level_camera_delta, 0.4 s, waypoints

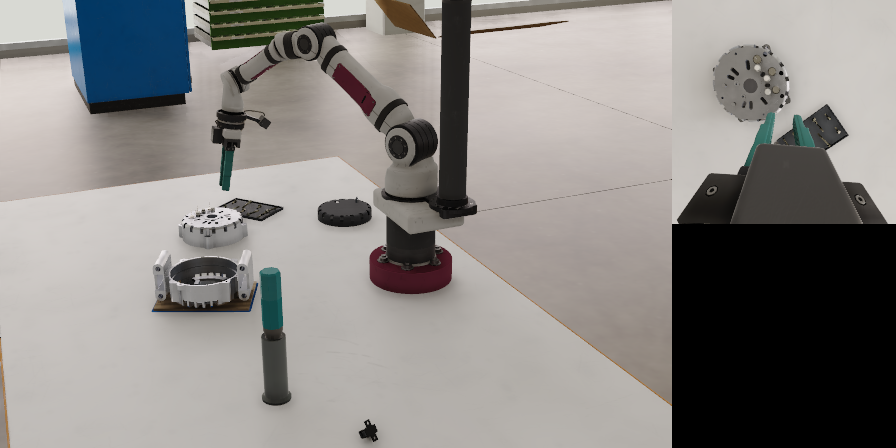R -280 696 2070, -16 99 -5, -28 0 96, 26. Camera 1561, -1 36 93, 100 2 0

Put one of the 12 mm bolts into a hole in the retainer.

R519531551506445489500
